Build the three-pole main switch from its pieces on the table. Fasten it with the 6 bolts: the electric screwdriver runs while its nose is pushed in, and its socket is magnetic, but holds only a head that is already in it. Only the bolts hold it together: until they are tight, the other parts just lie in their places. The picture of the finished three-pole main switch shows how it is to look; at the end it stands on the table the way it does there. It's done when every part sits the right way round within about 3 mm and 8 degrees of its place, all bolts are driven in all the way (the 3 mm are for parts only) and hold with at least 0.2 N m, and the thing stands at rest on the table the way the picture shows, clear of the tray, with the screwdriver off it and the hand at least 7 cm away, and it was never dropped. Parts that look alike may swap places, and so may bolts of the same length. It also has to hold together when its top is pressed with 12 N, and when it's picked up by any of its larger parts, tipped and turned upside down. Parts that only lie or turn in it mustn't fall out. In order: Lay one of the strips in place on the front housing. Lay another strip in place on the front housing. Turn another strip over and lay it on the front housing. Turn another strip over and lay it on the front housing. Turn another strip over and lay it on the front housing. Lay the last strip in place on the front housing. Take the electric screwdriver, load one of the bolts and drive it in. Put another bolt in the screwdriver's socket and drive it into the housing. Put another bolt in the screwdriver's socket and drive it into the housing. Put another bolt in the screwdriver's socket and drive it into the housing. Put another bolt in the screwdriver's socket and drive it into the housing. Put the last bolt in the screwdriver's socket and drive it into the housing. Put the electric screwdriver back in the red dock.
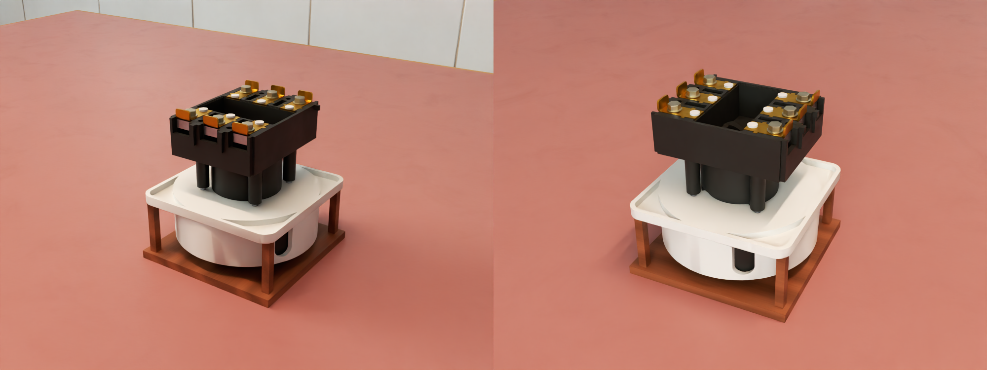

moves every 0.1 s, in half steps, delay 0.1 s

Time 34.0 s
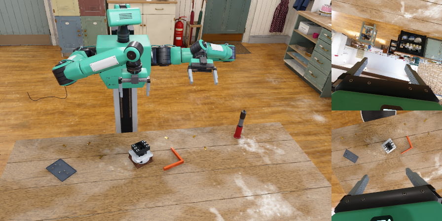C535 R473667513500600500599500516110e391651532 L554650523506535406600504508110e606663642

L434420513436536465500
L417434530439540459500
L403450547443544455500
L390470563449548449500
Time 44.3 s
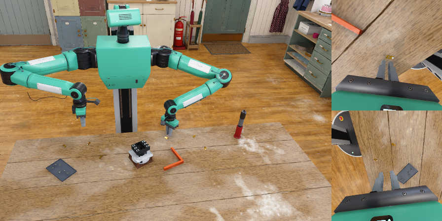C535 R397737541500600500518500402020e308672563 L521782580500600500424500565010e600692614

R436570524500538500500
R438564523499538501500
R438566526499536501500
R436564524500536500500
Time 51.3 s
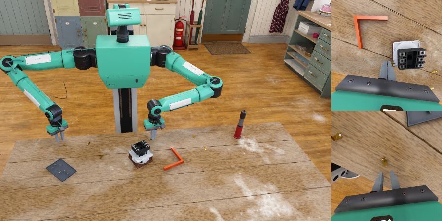C535 R354783557500600501435500424020e287681602 L496757540499600499408498461000e580690582

L479502468500472500500e473502473
L484506473499476501500
L489508480499482501500
L494508489500490500500
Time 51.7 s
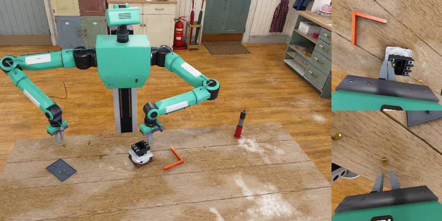C535 R353783557500600501435500424020e287681602 L492758533499600499417498444000e575691576

L497502497500496500500
hold
hold
hold
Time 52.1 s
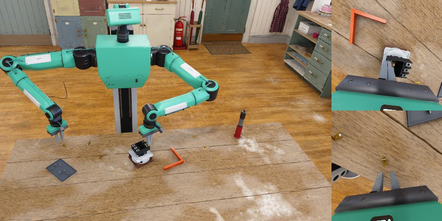C535 R354783557500600501435500424020e287681602 L491758532499600499419498441000e573692575

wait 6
L501500501
L501506501499500501500
L501512499499502501500
L501514499499504501500
L501512499
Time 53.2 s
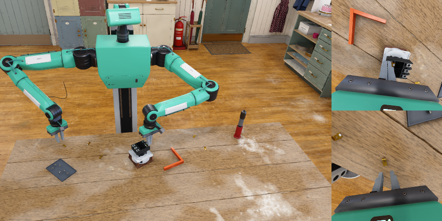C535 R354783557500600501435500424020e287681602 L491760531498600498419498442000e573693575

L503504500
hold
L501500501
L499502504
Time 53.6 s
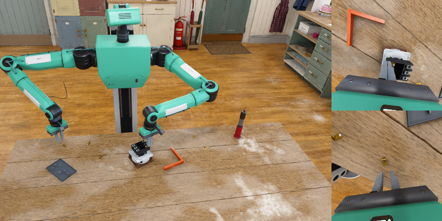C535 R354783557500600501435500424020e287681602 L491761531498600498418497443000e573693576

L499502507
L499502507
L501502501
hold
L503500497
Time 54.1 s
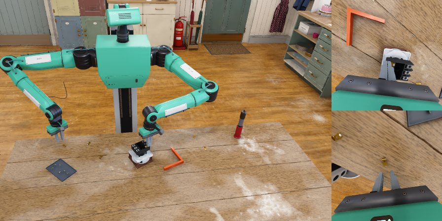C535 R354783557500600501435500424020e287681602 L491762531498600498418497443000e573694576

L501502496
hold
hold
hold
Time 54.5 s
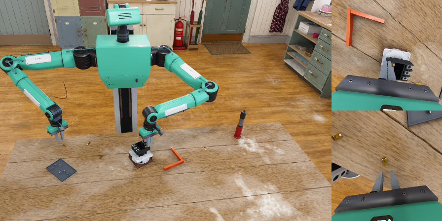C535 R354783558500600501435500424020e287681602 L491762531498600499418497443000e573694575

L501502501
L503502503
L504502504
hold
L506502506
L503502506
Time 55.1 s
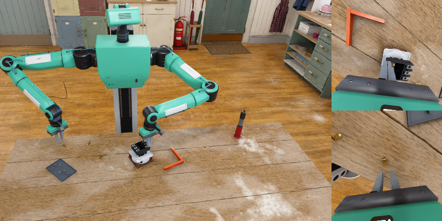C535 R353783557500600501435500424020e287681602 L491762531498600498418497443000e573694576

hold
L499502504
L499502504
L499502501
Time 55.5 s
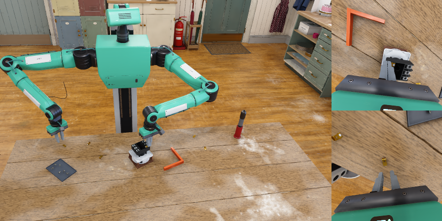C535 R354783557500600501435500424020e287681602 L491762531498600498418497443000e573694576

L499502501
L497502500
hold
L500502500
hold
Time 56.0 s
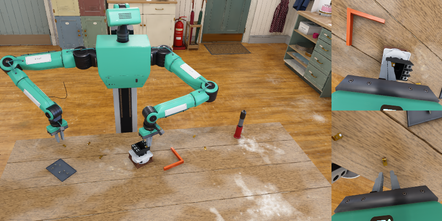C535 R354783558500600500435500424020e287681602 L490762531498600498418497443000e573694575

hold
hold
Le490610530
hold
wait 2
